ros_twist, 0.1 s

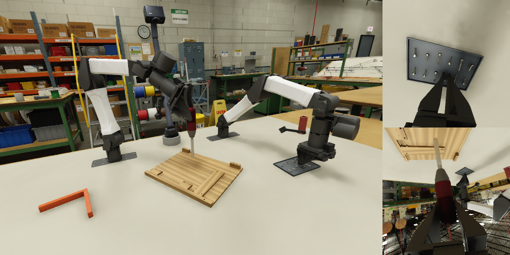R 326 -4 990, 55 62 -56, -75 66 -1, 35. L 480 399 781, 0 0 -100, -4 100 0, 10. Camera 891 -222 1161, -88 34 -33, 38 93 -5

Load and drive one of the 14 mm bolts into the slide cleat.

right_twist: {linear: {x: 0.000, y: 0.000, z: 0.000}, angular: {x: 0.00, y: 0.00, z: 0.00}}
right_gripper: {position: 0.025}
left_twist: {linear: {x: 0.000, y: 0.000, z: 0.000}, angular: {x: 0.00, y: 0.00, z: 0.00}}
left_gripper: {position: 0.010}
